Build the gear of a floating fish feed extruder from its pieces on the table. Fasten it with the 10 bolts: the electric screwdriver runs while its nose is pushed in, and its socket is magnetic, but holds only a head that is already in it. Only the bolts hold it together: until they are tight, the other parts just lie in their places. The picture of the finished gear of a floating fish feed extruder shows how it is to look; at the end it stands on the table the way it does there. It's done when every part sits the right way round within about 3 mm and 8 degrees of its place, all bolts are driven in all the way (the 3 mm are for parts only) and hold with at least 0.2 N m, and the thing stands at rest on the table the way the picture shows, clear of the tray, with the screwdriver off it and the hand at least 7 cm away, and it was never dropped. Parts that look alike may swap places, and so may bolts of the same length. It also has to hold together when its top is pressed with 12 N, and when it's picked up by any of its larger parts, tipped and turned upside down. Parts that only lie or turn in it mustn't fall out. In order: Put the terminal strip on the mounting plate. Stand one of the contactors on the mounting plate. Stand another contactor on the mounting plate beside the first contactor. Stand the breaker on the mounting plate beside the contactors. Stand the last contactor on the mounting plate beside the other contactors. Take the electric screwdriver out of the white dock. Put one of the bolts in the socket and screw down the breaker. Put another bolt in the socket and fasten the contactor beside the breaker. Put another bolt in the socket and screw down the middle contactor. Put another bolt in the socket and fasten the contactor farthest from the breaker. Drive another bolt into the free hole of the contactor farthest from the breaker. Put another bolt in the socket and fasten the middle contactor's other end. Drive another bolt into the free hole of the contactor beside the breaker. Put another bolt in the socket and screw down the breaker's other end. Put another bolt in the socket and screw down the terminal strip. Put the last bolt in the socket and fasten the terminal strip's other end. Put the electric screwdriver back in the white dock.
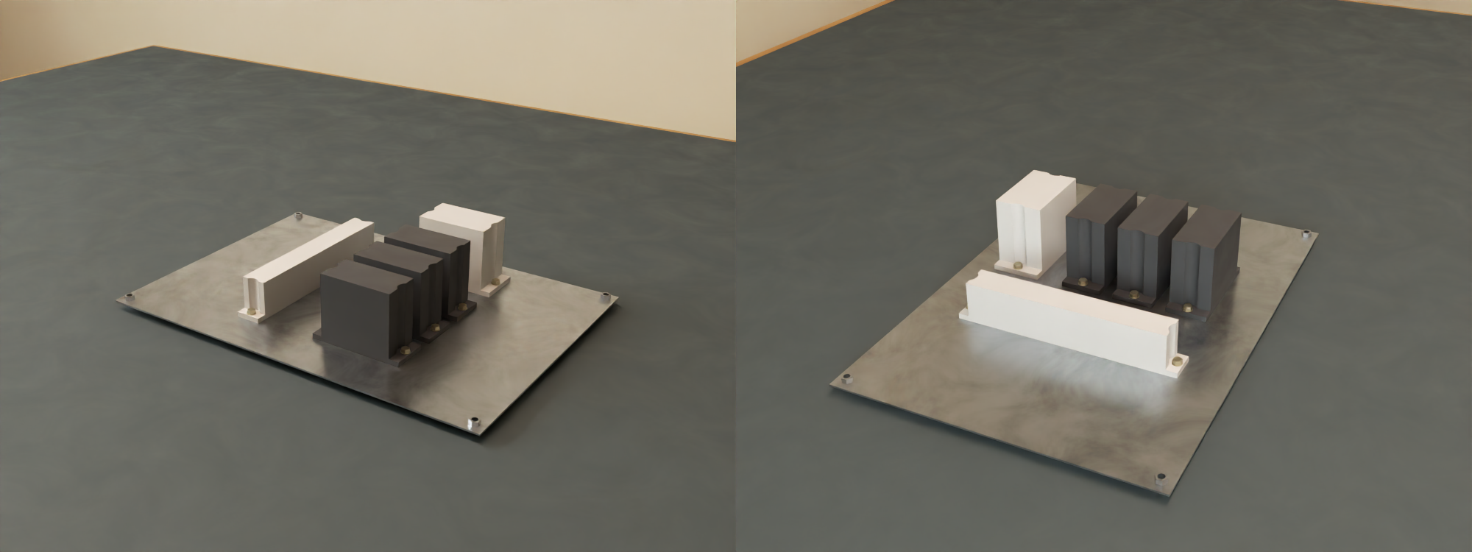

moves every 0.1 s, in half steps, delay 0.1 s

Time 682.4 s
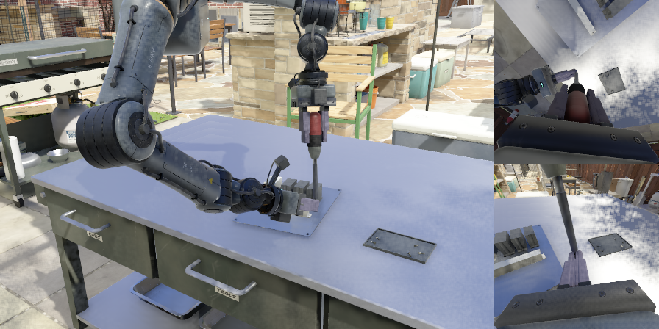C522 R537628501577538551561479423001e449555418 L537591511500597475597505522034e547513599

hold
hold
hold
hold
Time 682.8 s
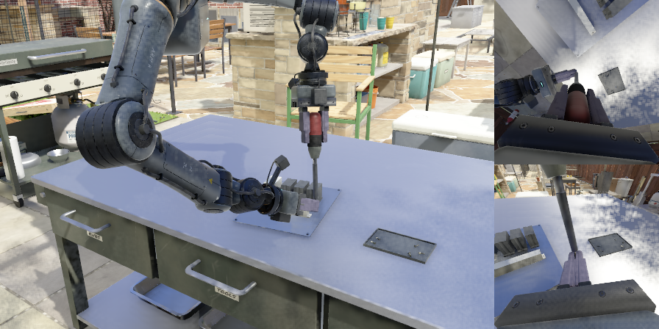C522 R538628501577538551561479423001e449555418 L537591511500597475597505522034e547513599

hold
hold
hold
hold
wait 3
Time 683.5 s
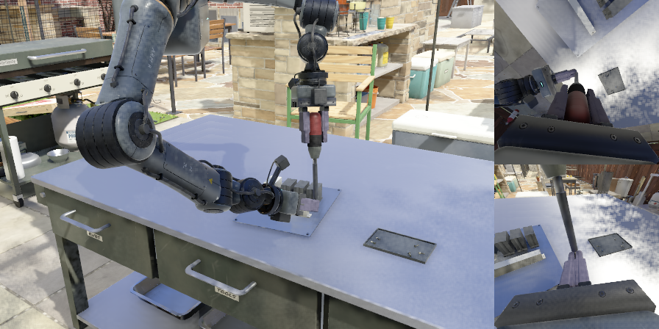C522 R538628501577538551561479423001e449555418 L537591511500597475597505522034e547513599

hold
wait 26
R500500500500500500514
R502500501500500500509
hold
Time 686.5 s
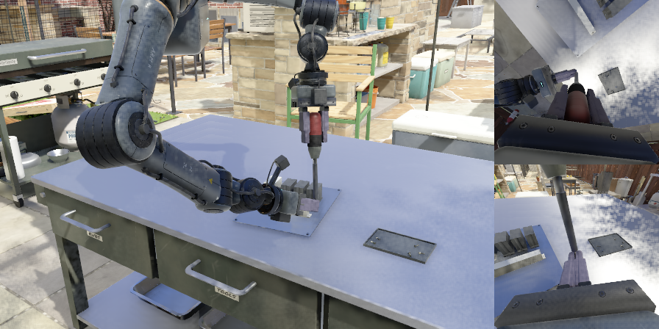C522 R538628501577538551561479423001e449555418 L537591511500597475597505522034e547513599

hold
hold
L502498501
hold
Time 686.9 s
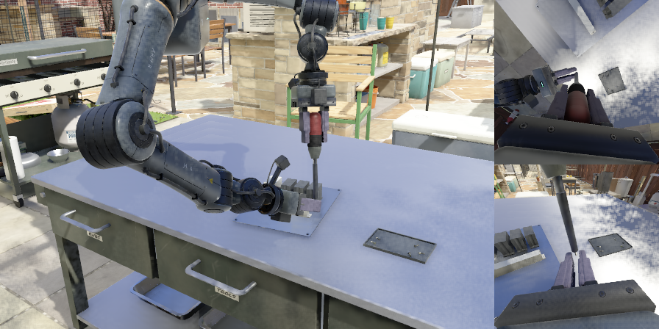C522 R538628501577538551561479423010e449555418 L537591511500597475597505522034e547513600

L502498499
L500492500
L501480504
R493498496 L501474513502504499500e505470505
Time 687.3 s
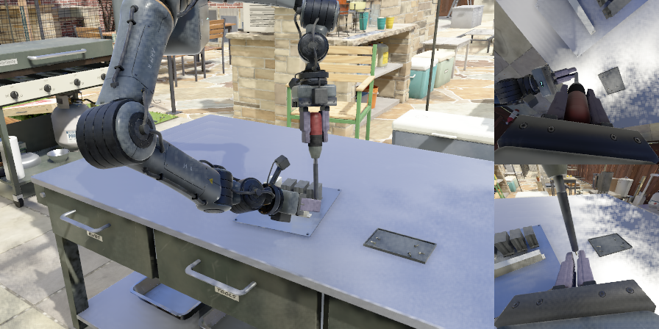C522 R538628501577538551561479423010e449555418 L537590511500597475597505522034e547512600

R483492487 L500476525507512496500e506450502
R484490483506504510500 L498490539514524493500e504444499
R500496484518512525500 L498508553521538491500e502438492
R520502489528520536500 L501522566525546490500e500448485
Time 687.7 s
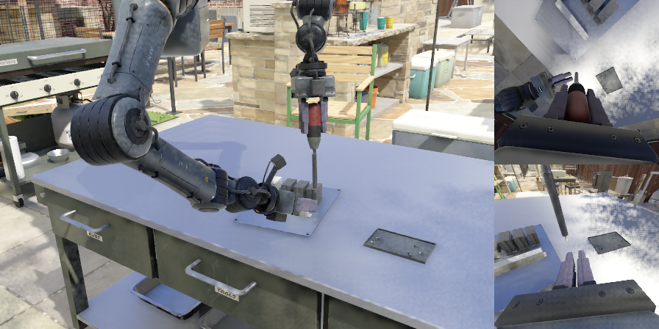C522 R535627498576541550560486421010e448551415 L537587518501599483600500509034e548500600

R535508495529524541500e515502500 L503526567527548493500
R539516500530526543500 L500530564528548495500e495462472
R541512501530528543500 L497532565530546497500e493458465
R542506499528530543500 L504534555523538498500
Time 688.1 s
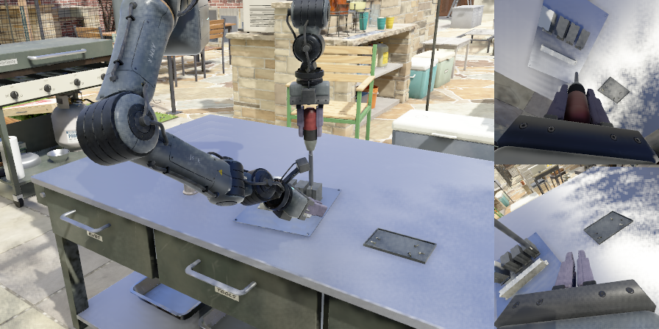C522 R542629497571553547542522412010e452553416 L537594533504600503596497471034e547492594

R542508499526532542500 L503548536517522498500
R542508499526534542500 L501552519511510499500
R543510495526536542500 L502552507507504498500
R545510495525538540500 L503544505
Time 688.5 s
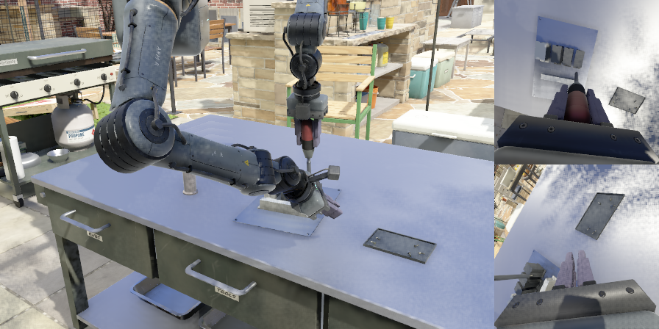C522 R552631497563565542508549413010e458557419 L538605540506599515590501457034e546498589

R544512499523540539500 L503532505
R541512501521540539500 L500520506
R544508499519542538500
R544506497519544538500 L500500500
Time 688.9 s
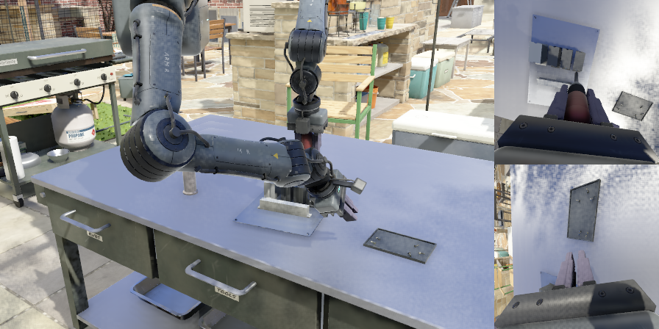C522 R562633496554576537466559427010e466564426 L538612541507599515590500457034e546501589

R542508499517546536500
R540510498516546535500
R540512498514546533500
R542512497512548532500
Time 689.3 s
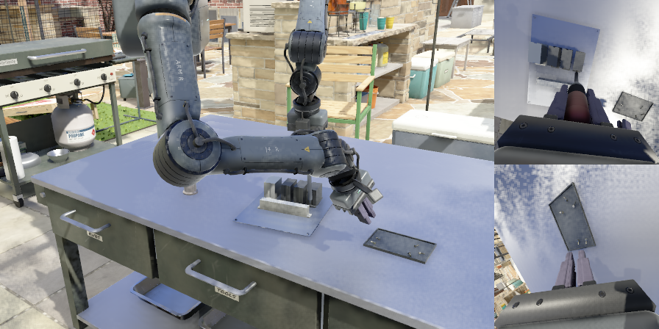C522 R571635496544585530429553453010e477570436 L538612541507599515590500457034e546501589

R540512496510550532500e553524564
R542510499508550531500
R540508498508552531500
R540506496507552529500
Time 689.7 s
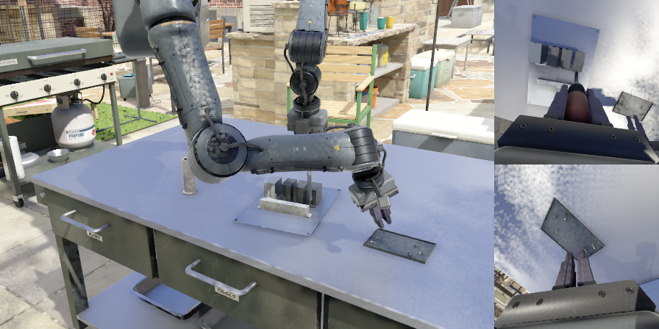C522 R580638495532592522407535489010e489574450 L538612541507599515590500457034e546502589

R539508494504552526500
R538508496502554525500
R538510496500556525500
R540510496498554524500
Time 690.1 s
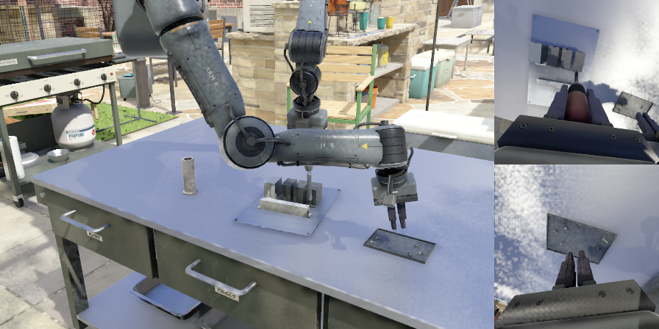C522 R589640494520597515406515530010e503572463 L538612541507599515590500457034e546502589

R540508496496554522500
R538510496495554519500
R536518497495548517500
R529522499494536513500
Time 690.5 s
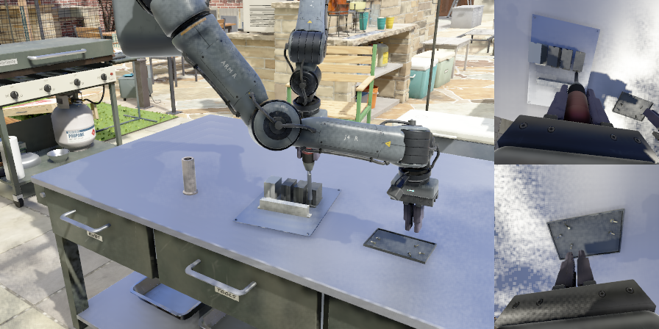C522 R598643493508600506425502566010e516564472 L538612541507599515590500457034e546502589

R517526498497518505500
R504524499498506499500
R499512498
R500502500500500500500
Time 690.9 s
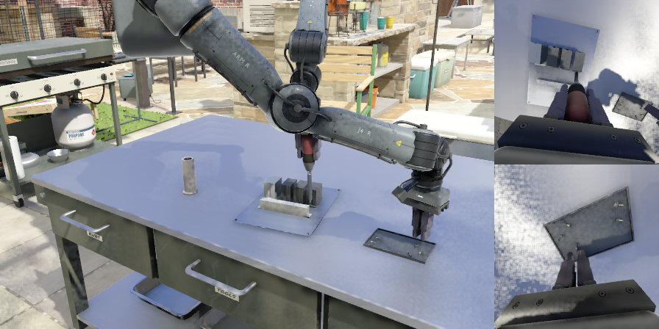C522 R601647493504600503434500575010e520561475 L538612541507599515590500457034e546502589

L502498501
hold
hold
hold
hold
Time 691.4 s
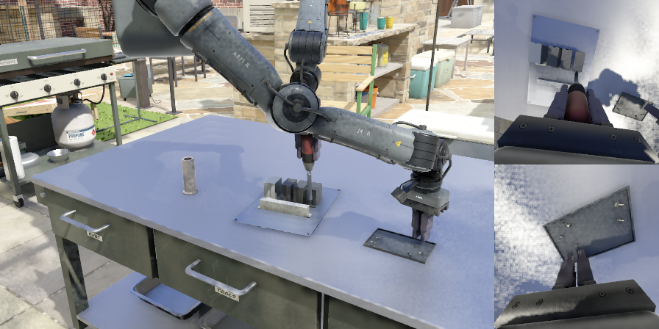C522 R601647493504600504434500575010e520561475 L538612541507599515590500457034e546502589

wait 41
L500500500
L501506502
L501508504
L501506504
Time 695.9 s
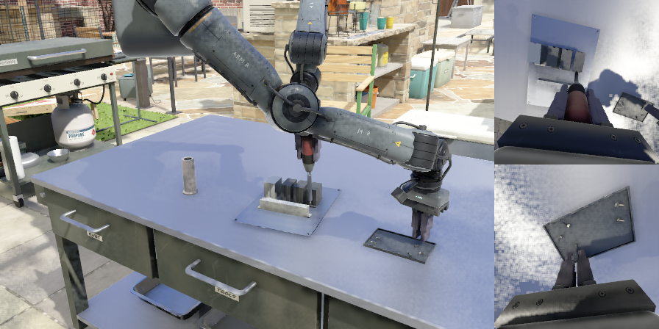C522 R601647493504600504434500575010e520561475 L538613541507599515590500457034e546502590

L503502505
L503502503
L502502501
L500502500
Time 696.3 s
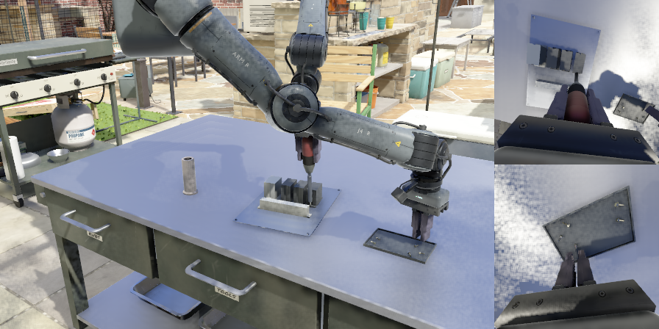C522 R601647493504600504434500575010e520561475 L538614542507599515590500457034e546503590

L498502499
L499500498
L499498496
L499498496
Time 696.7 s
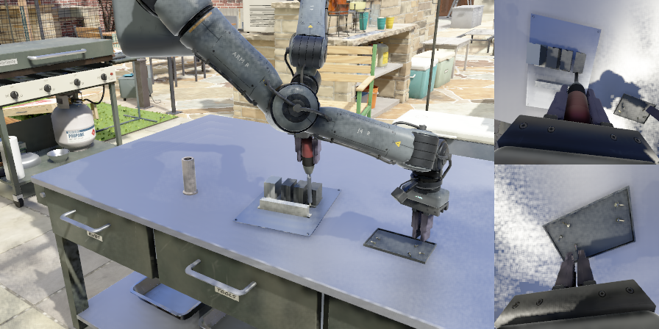C522 R601647493504600504434500575010e520561475 L538614541507599515590500457034e546503589

hold
L501498502
L503496505
L503496505
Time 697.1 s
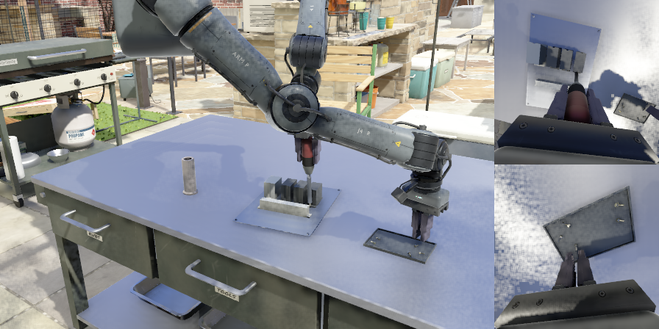C522 R601647493504600504434500575010e520561475 L538614542507599515590500457034e546503590

L502498501
L501500496
L497500495
hold
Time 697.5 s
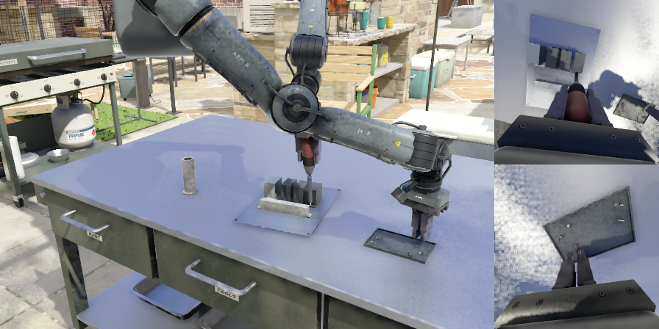C522 R601647493504600504434500575010e520561475 L538614541507599515590500457034e546503589

L499500502
L504498509495500503500
L507498514490500506500
L508500519488500505500
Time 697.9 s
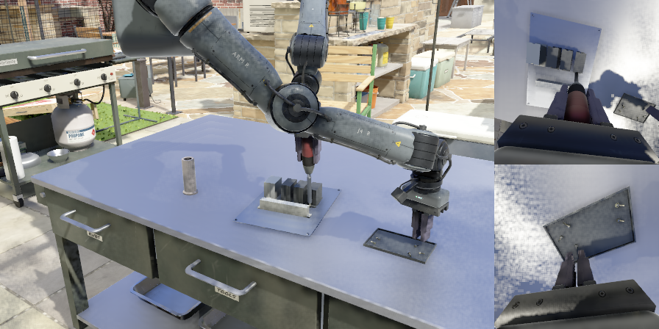C522 R601647493504600504434500575010e520561475 L539614543505599511590501457034e547503594

L505500514
L502502507498500501500
hold
hold
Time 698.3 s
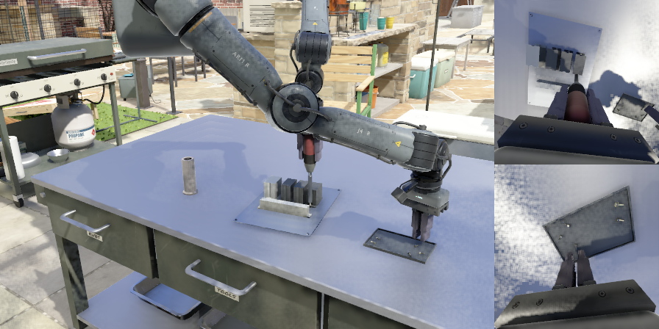C522 R601647493504600504434500575010e520561475 L540614545503600508590500456034e548503599

L498502499
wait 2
L500500500
L500498500
L499496496502500499500
L498492491505500497500
L495490488507500498500
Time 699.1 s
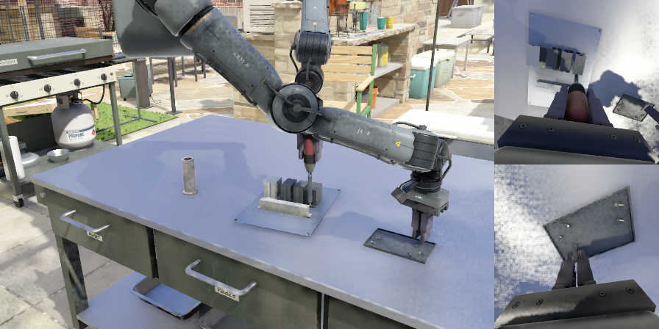C522 R601647493504600504434500575010e520561475 L539614544504599509590500456034e547503597

L492490483507500496500
L493492486507500496500
L497496489507500498500
L502500494
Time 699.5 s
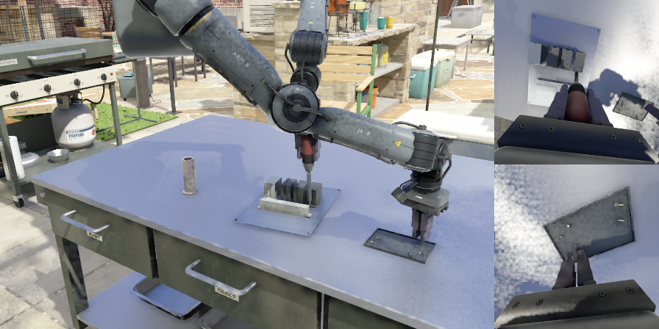C522 R601647493504600504434500575010e520561475 L538612541507599515590500456034e546502590

hold
hold
hold
hold
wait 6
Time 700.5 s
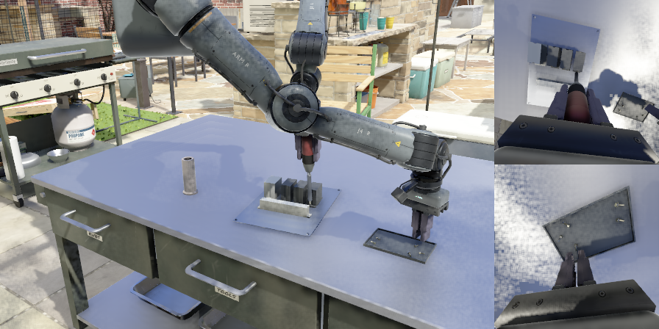C522 R601647493504600504434500575010e520561475 L538613541507599516590501456034e546503589

hold
hold
hold
hold
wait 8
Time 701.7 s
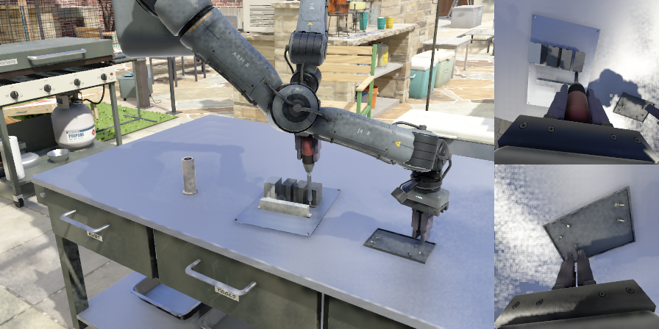C522 R601647493504600504434500575010e520561475 L538613541507599516590501456034e546503589

hold
hold
hold
hold
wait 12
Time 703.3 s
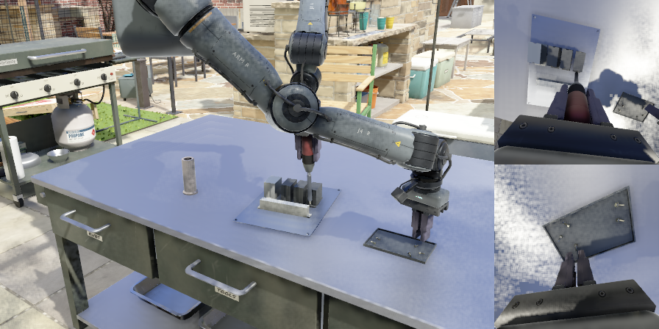C522 R601647493504600504434500575010e520561475 L538613541507599516590501456034e546503589

hold
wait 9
L502498501
L501500502
L503504505
